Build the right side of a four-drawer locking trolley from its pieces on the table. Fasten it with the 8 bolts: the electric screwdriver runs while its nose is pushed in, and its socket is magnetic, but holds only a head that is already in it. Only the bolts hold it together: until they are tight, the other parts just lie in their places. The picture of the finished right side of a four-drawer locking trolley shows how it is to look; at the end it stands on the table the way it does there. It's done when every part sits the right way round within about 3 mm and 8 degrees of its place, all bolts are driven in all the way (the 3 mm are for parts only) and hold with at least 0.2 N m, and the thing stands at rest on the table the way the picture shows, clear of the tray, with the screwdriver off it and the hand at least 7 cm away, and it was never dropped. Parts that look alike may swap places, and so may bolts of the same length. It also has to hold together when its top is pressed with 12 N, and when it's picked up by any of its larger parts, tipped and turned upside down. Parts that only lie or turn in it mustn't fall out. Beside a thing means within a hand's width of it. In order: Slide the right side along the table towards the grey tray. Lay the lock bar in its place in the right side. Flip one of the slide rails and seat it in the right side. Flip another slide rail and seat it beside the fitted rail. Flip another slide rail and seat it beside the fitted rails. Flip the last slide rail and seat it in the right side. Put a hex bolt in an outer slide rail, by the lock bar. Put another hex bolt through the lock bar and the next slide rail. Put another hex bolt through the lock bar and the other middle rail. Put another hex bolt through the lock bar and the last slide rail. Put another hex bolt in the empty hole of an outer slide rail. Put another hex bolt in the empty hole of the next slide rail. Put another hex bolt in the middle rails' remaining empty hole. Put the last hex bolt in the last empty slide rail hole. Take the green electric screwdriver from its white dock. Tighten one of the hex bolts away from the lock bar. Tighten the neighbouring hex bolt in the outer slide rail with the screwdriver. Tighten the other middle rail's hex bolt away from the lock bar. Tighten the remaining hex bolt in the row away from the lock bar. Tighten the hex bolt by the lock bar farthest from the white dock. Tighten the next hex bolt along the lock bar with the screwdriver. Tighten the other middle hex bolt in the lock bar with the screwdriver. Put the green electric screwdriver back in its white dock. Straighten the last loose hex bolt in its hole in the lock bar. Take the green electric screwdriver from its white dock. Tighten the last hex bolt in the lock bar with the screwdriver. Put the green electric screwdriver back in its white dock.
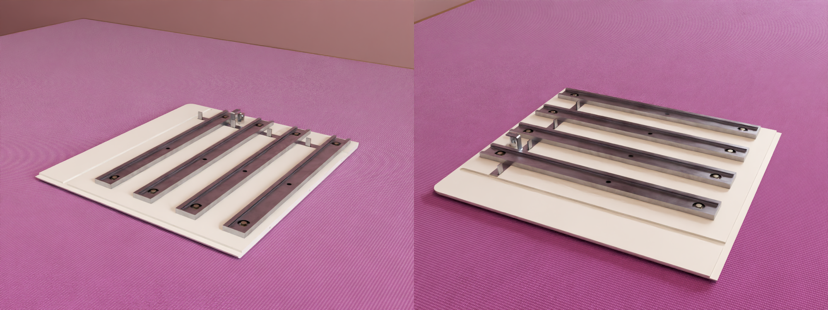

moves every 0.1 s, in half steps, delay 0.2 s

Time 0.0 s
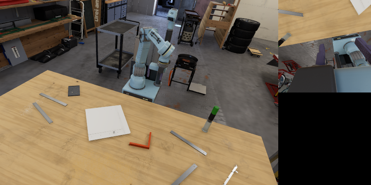C536 R547645487500600500406500534072e524598566

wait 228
R495506496500498500500
R486518490500496500500
R472538480500492500500
R457560469500488500500
R448574463500484500500
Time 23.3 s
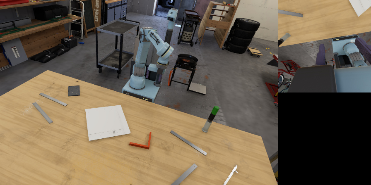C536 R544649485500600500405500530072e523598564

R441580457500482500500
R440580454500482500500
R439580452500482500500
R440578454500484500500
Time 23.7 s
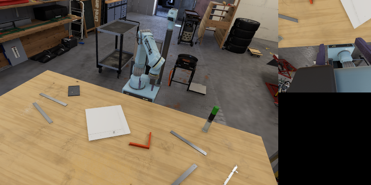C536 R532666476500600501402500518072e518602555

R440576456498484499500
R440574456498482501500
R438572456499482502500
R439574458500484500500
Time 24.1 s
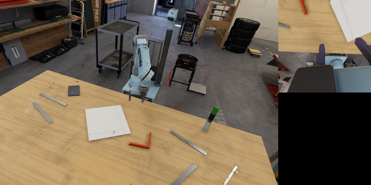C536 R518683466500600500400500504072e512610544

R438578460500484500500
R441578459498482499500
R443576457498482499500
R444578455500484500500
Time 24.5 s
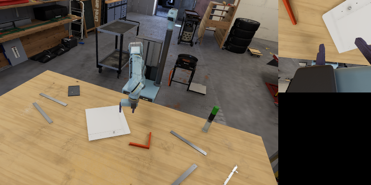C536 R507698458500600501400500492072e506617536

R444580455499484502500
R444582453498482501500
R446576456498484499500
R452564464500486500500
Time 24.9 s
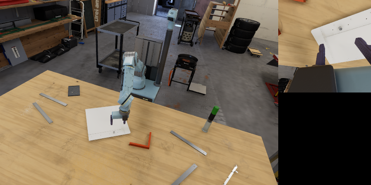C536 R494716448500600501402500479072e498631525

R464546473500490500500
R481522486
R493510496
R498502499499500502500
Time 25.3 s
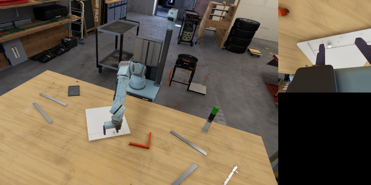C536 R485728441501600501405501470072e492647516

hold
hold
hold
hold
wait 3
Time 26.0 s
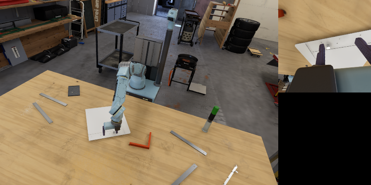C536 R484728441500600500405500470072e492647516

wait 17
R503504497
R505518491500498500500
R508530488
R507532490
R505526491
R504526495
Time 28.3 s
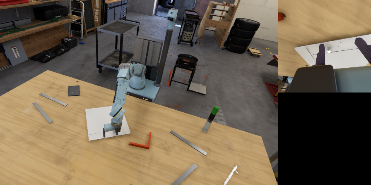C536 R486733439500600501405500469072e493651514

R502520501
R500510508
R495504517
R491500533
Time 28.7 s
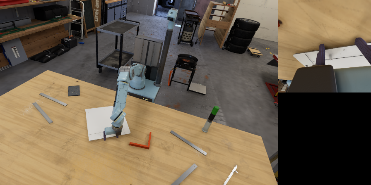C536 R486738438500600500405500469072e493653513

R482500549500500500500
R477500560e469458535
R476500564
R476500564
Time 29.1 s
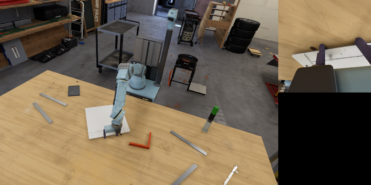C536 R484738446500600500405500468072e489646518

R480498559
R487498540
R494492521
R497478510
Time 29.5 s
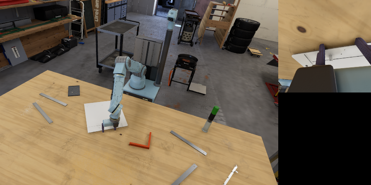C536 R480738458500600500405500468072e485638525

R499464504
R499458502
R500466500500500500500
R498480499
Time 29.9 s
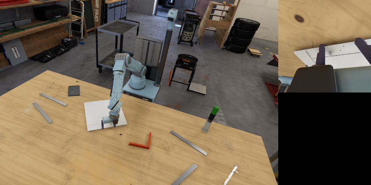C536 R479732460500600500405500469072e485634527

hold
hold
hold
hold
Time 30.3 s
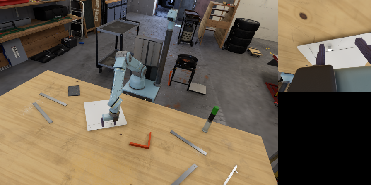C536 R479729460500600500405500469072e486633528

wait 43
R501488498500502500500
R501476496500508500460
R503480490500524500460
R505494481500540500460
R507502473500552500460
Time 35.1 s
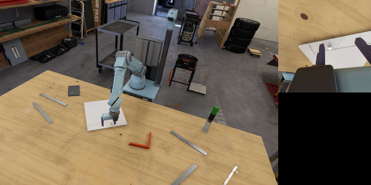C536 R479726459500600500403500474065e487632528

R506502472500556500470
R506502471500558500500
R508504471500558500500
R509504469500558500500
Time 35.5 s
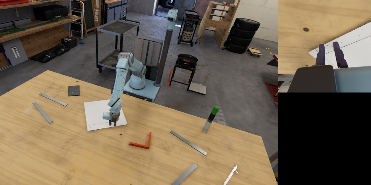C536 R481726454500600500401500514013e492636524

R509502469500558500500
R508502471500556500500
R506502477500552500500
R505504483500538500500
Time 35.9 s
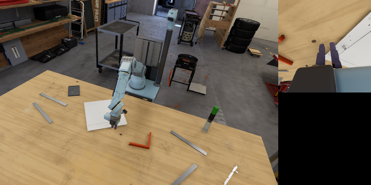C536 R482726447500600500416500555013e497640519

R504502487500526500500
R502500492500514500500
hold
hold
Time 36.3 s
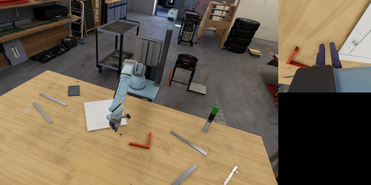C536 R483727443500600500434500575013e499643516

hold
hold
B500502500
B500506500
B500512500
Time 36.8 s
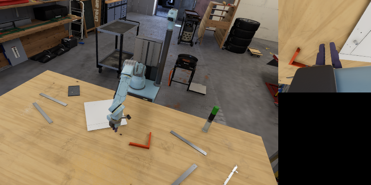C536 R483727443500600500434500575013e500643516

B500519500
B500525500
B500530500
B500534500
